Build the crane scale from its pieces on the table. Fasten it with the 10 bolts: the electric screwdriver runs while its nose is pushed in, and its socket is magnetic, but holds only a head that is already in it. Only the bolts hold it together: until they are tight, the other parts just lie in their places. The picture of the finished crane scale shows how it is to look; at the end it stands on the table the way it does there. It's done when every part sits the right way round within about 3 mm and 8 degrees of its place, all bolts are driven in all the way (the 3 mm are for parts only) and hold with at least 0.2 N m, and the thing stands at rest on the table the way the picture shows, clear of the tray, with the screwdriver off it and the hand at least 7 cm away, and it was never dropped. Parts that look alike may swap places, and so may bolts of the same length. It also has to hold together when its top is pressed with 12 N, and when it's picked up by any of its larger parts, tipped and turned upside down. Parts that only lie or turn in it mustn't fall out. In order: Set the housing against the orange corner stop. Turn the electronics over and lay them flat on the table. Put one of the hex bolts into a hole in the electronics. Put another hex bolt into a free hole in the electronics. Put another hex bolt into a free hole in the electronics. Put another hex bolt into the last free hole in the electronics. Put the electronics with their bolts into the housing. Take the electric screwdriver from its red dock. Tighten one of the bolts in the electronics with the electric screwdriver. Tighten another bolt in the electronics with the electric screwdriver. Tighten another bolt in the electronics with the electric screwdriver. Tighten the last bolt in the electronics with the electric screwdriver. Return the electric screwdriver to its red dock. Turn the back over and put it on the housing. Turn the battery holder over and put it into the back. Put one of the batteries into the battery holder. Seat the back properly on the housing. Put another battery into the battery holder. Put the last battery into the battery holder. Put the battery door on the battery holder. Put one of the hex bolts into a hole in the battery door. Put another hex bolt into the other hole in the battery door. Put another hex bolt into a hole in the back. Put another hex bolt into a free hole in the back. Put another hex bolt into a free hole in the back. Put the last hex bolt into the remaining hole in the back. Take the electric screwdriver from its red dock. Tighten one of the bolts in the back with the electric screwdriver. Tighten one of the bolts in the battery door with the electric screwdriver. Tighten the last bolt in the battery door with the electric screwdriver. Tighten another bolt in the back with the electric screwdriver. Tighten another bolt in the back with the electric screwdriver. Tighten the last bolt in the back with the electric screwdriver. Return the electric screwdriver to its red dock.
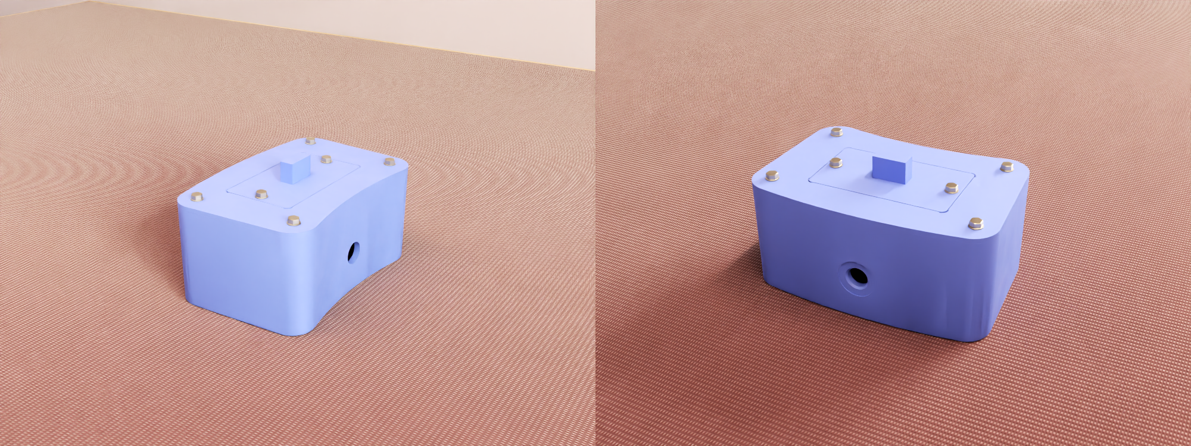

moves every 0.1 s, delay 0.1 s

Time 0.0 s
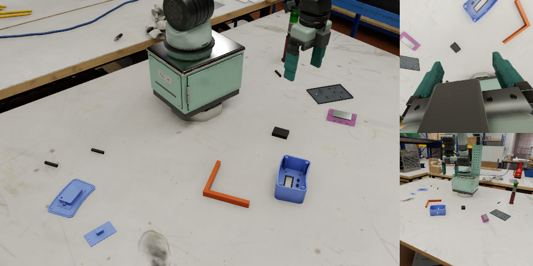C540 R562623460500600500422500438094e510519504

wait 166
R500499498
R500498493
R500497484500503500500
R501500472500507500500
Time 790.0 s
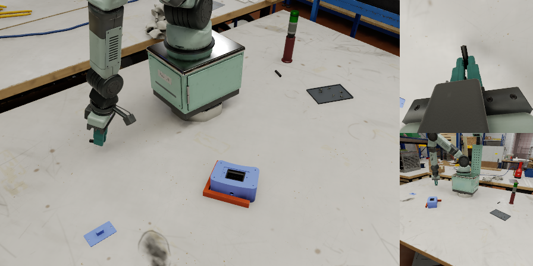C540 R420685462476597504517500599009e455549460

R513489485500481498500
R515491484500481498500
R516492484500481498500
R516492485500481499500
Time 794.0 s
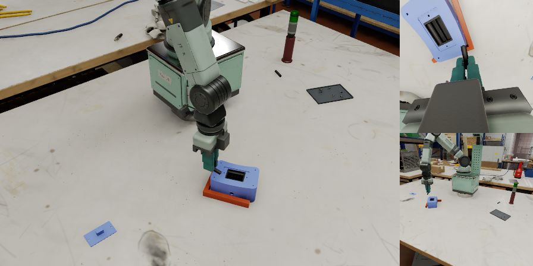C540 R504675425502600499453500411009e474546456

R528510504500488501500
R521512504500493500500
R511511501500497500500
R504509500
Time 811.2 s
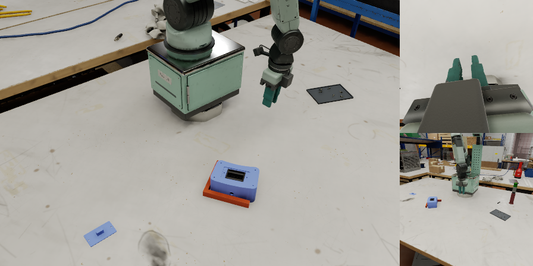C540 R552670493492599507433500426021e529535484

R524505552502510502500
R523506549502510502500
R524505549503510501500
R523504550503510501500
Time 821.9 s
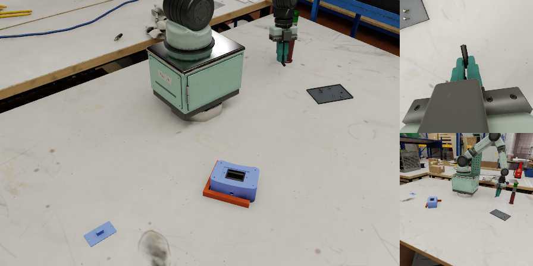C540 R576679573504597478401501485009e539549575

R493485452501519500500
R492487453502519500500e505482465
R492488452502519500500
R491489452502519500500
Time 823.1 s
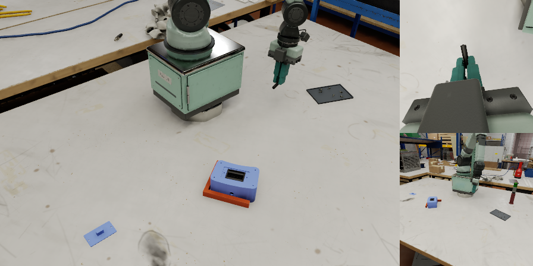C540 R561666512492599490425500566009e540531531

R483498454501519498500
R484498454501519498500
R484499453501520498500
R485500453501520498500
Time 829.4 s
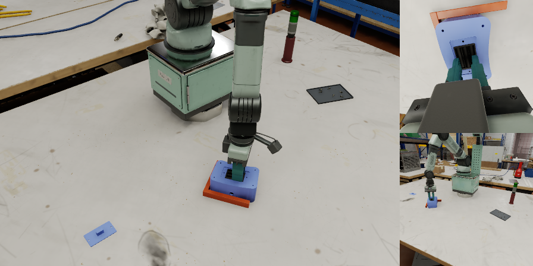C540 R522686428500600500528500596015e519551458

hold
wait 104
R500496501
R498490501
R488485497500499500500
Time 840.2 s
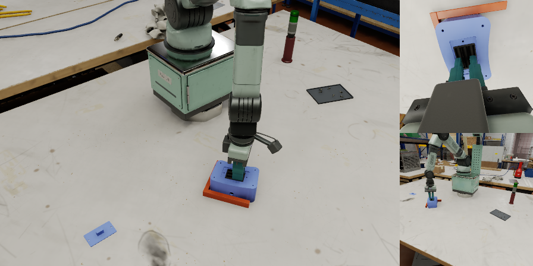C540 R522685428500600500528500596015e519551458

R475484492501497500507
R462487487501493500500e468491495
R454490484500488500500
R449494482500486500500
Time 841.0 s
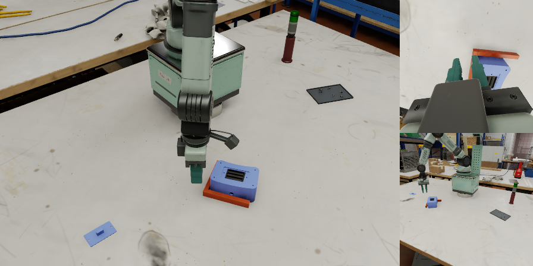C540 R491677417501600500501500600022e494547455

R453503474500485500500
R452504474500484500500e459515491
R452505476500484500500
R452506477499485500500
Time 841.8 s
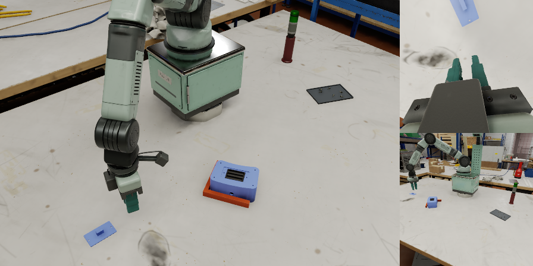C540 R451681396500600500457500590022e464561448

R454518481499486500500
R461522485499489500500
R472522490499494500500
R485520495500497501500
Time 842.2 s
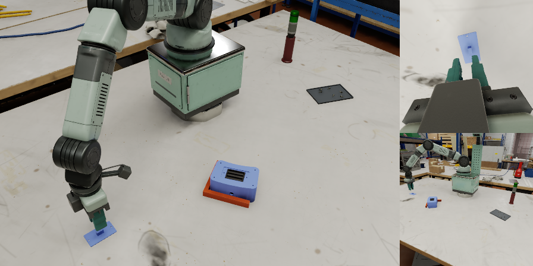C540 R432688389501600500440500580022e451575446

R494516499
R499510500
hold
hold
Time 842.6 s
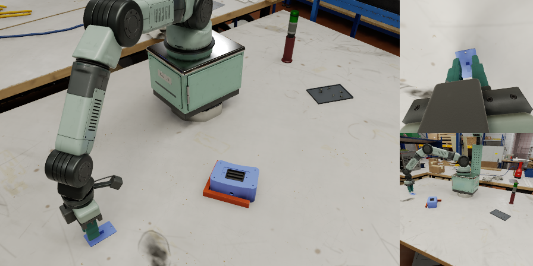C540 R428695388500600500438500578022e449582444

hold
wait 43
R503501503
R508502507
R510503508
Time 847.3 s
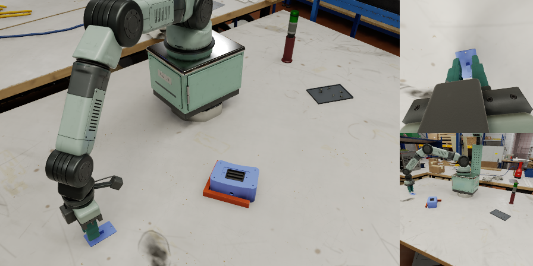C540 R428696388500600500438500578022e449582444

R508503506
R505504504
R503505502
R502506501
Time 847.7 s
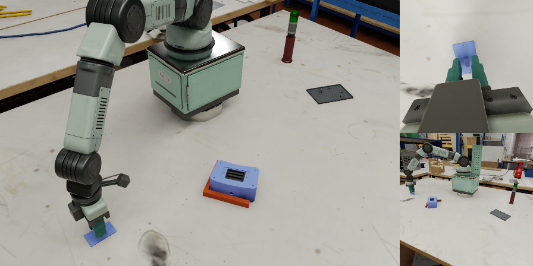C540 R431697391500600500438500578022e451580444

R501505500
R500504500
R500504500
R500503500
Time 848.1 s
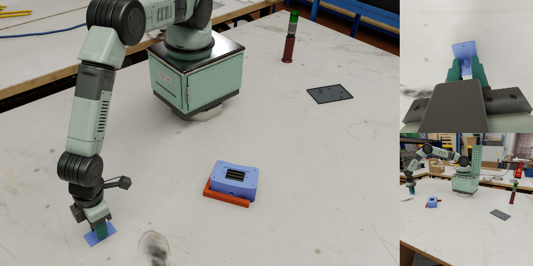C540 R432699391500600500438500578022e451581444

hold
hold
R500500500500500500478
hold
hold
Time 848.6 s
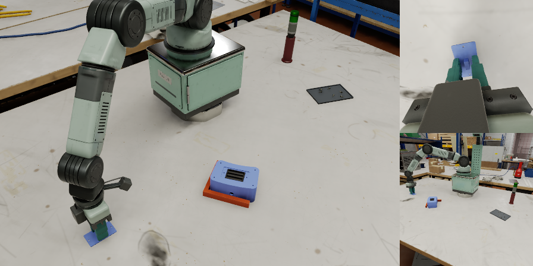C540 R432700391500600500438500578021e451582444

hold
hold
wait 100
R500498500
R500492500
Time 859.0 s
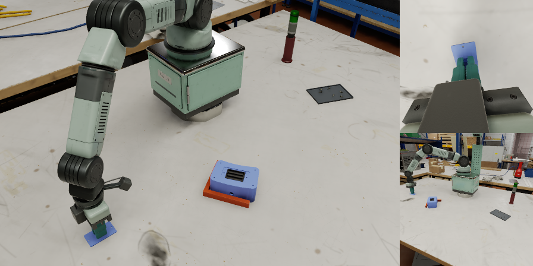C540 R432700391500600500438500578007e451582444

R503483501
R508471504500503500500
R517464508501506500500
R529464515501511500500
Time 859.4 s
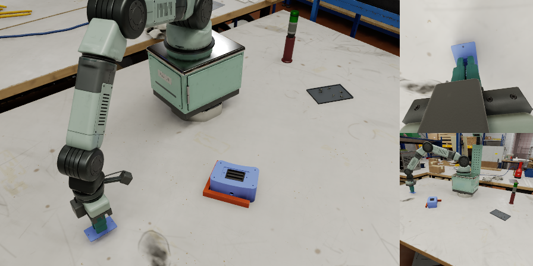C540 R433693391500600500439500579007e452575445

R540469520502514500500e526459511
R549474522502516500500
R551482522502516499500
R551487522502516499500
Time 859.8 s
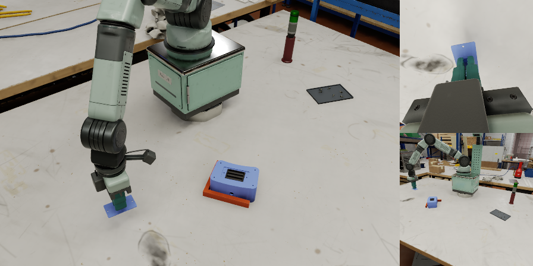C540 R449680399500600502455498589007e463559449

R546490522502516500500
R546492524501516500500
R546493526501516499500
R548495526501516499500
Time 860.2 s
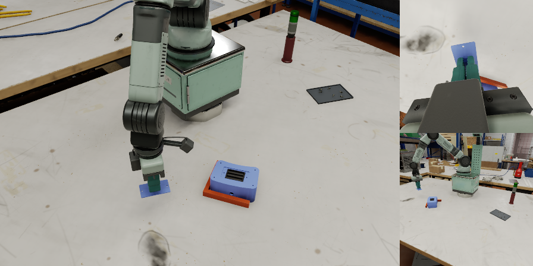C540 R469675409501600503477497597007e478549453

R549497523502516499500
R550499522502516499500
R550501522502516499500
R551504521501516499500
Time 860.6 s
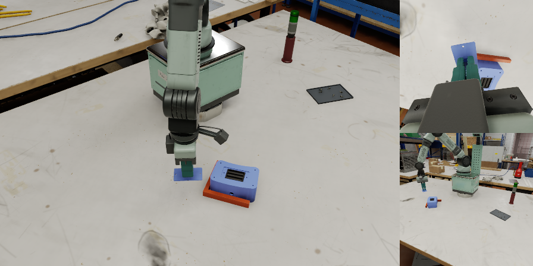C540 R490673419503600505501495600007e492544457

R554506518501515499500
R552509515501513499500e531504503
R544513511501510499500
R530515507
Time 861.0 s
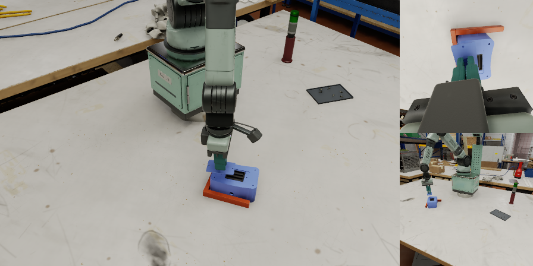C540 R512676427505600506523493597007e506544459

R517515504500502500500
R507512501
R502508500
hold
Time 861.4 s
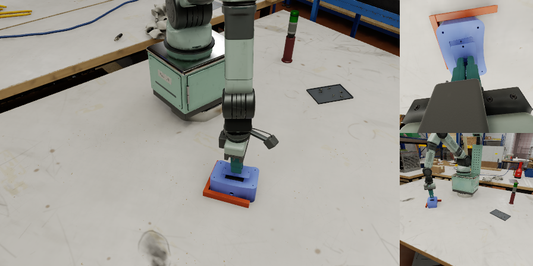C540 R521682429505600506528493596007e512548457

hold
hold
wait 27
R499501500
R499502500
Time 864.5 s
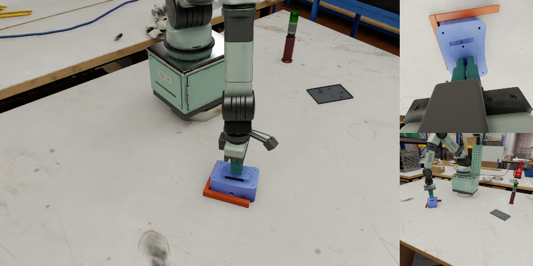C540 R521683429506600506528493596007e512549457

R499503500
R499503500
R499503500
R500503501
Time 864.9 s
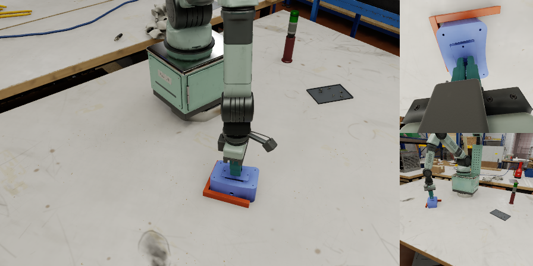C540 R520684429506600506528493596007e512550456

R500502501
R500501500
R499501499
R498501499
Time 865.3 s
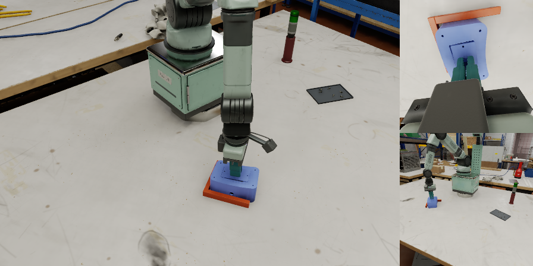C540 R520685429506600506528493596007e512550456

R497500499
R497500500499500501500
R498501500498500502500
R499502500497500503500
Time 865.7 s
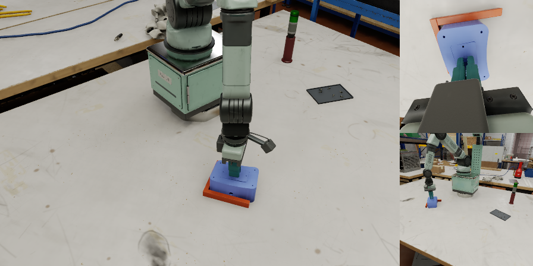C540 R520685429505600505528494596007e512550455

R500502499497500504500
R499502499497500504500
hold
R500501500499500501500
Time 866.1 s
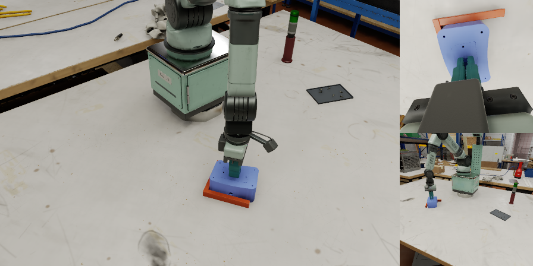C540 R520685428501600501528499596007e516550457

R500502500
R500503500
R500504500
R500505500
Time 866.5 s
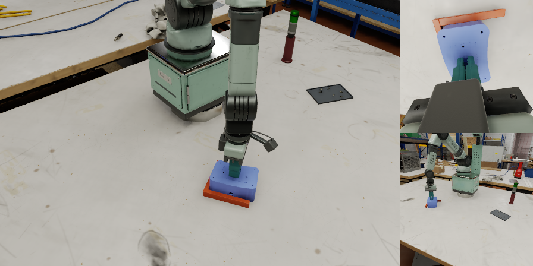C540 R520685429500600500528500596007e517550458

hold
R500503499
R500502500
R500501500
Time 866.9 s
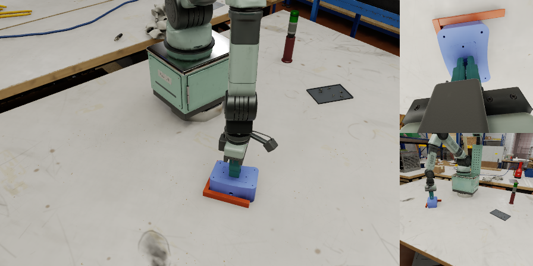C540 R520685429500600500528500596007e517550458

hold
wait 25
R500501500500500501514
R500501500500500501512
hold
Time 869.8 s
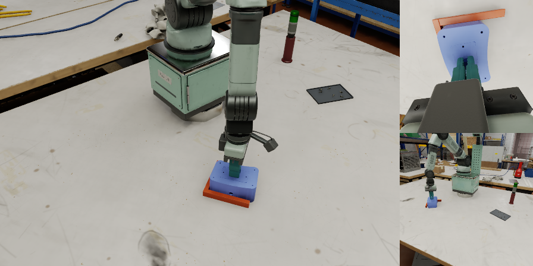C540 R520685429500600500528500596007e517550458

hold
hold
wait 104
R500497500
R500492499
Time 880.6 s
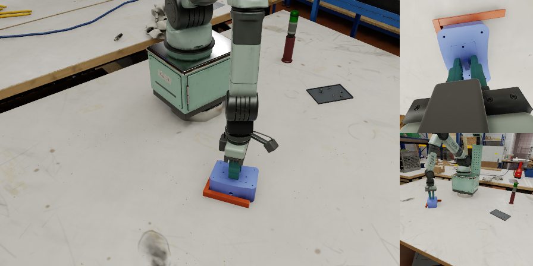C540 R520686429499600500528500596019e518551458

R506486501
R518481507500499500500
R530481515501497500500
R538485522500494500500
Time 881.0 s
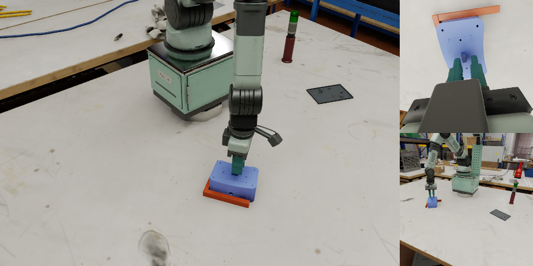C540 R523680430499600500528500596019e520547462

R543490528500491500492
R543493529500489500500e521493523
R543494530500488500500
R542495531500487500500
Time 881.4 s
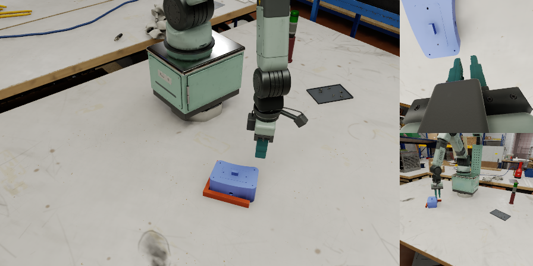C540 R540675440499600500516500599011e530543473

R539497531500487500500
R541497533500486499500
R541498535501486499500
R539499537501486500500
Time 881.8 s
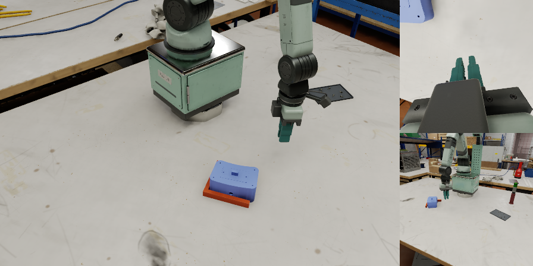C540 R558674454500600499496501600011e539541484

R539501539500486500500
R538501537500487500500
R538501536500487500500
R540502537500487500500
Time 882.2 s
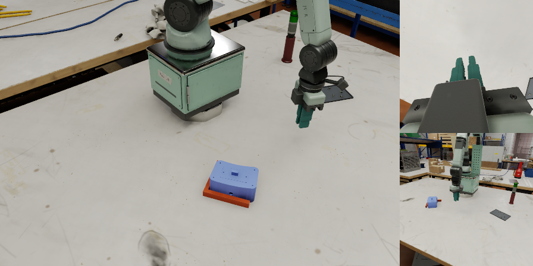C540 R574674470500600500476500597011e547542496

R539503539500487499500
R535502539500486499500
R532503539500486500500e512508520
R532504541500487500500
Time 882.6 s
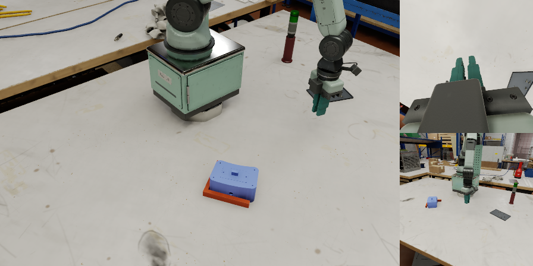C540 R590674486500600500458500591011e554545507

R530506541500487500500
R530508543501487499500
R528508544501487499500
R526507546500487500500
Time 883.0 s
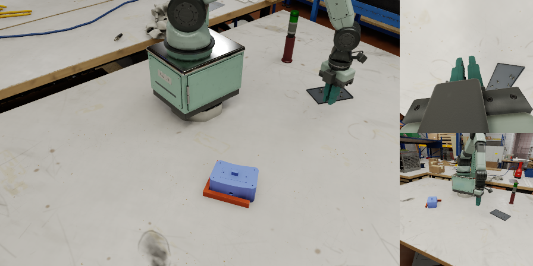C540 R604677504500600500441500580011e560550517

R524509547500486500500
R522512545500486500500
R520517544500488500500
R517523543500490499500
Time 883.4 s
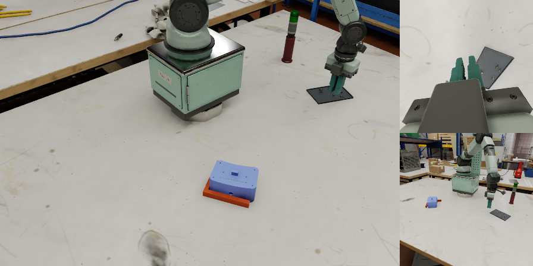C540 R614681524500600500425500567011e565557528

R513526540500492499500
R508525527500496500500
R506522517501498500500
R504518507
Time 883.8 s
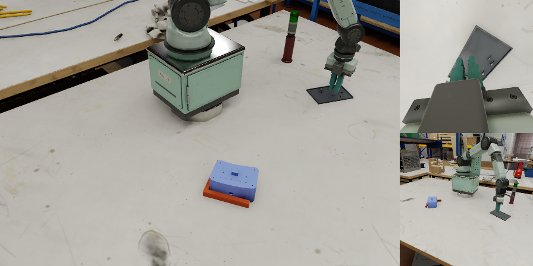C540 R620691539500600499418500558011e570568538

R502512502
hold
R500501500
hold
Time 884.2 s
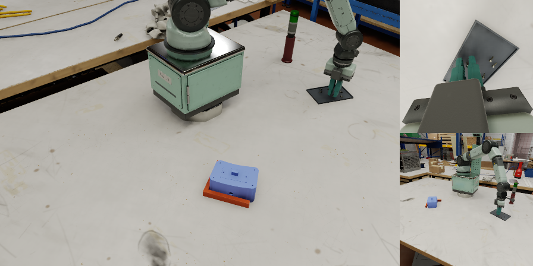C540 R621697541500600500418500557011e572573539

hold
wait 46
R502500503
R507499510
R510500514
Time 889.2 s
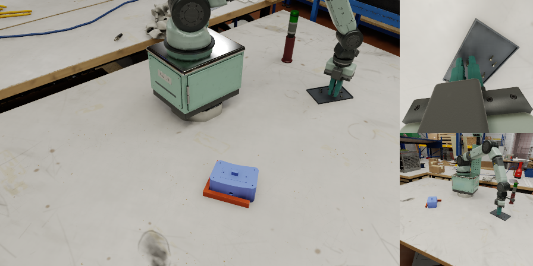C540 R621696542500600500418500557011e572573539

R509503512
R505506508
R502507503
R501506500
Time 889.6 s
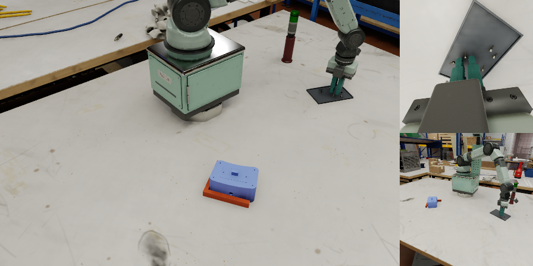C540 R624698547500600500418500557011e572576542

R500506500
R500504500
R500502500
hold
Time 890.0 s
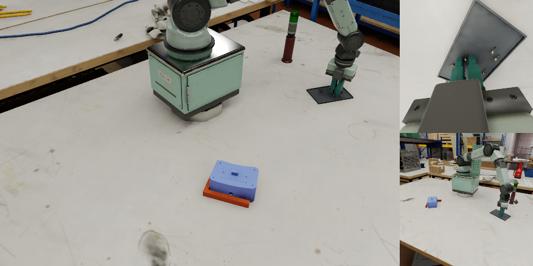C540 R625700546500600500418500557011e573578542

R500500500500500500496
hold
R500500500500500500496
R500500500500500500497
hold
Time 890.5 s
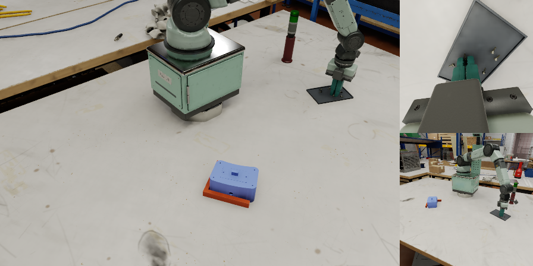C540 R625700546500600500418500557006e573578542

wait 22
R500498500
R500492500
R499485498
R496475492502500498500
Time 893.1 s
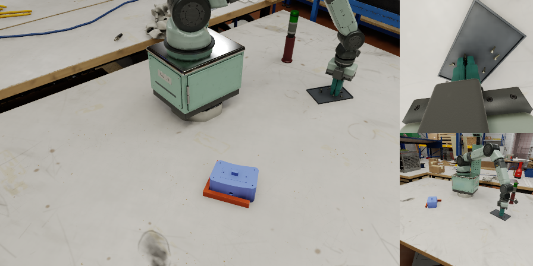C540 R625699546500600500418500557006e573577542

R492468485505500496500
R487467478509500494500
R483471471513500492500e484462435
R480477466515500490500
